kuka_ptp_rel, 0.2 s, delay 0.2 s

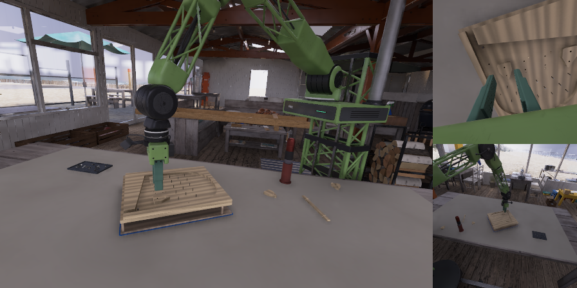R joints -18 62 90 0 28 18, 904 280 89, 0 0 -100, 1 -100 0, 36. Torso joints 816. Base. Camera 957 863 379, -35 -90 -26, -94 35 5

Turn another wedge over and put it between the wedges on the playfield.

PTP_REL {A1 -0.05, A2 0.09, A3 -0.15, A4 -0.10, A5 0.10, A6 0.14}
SET_base({forward -27.0, left 17.4, turn_left 0.35})
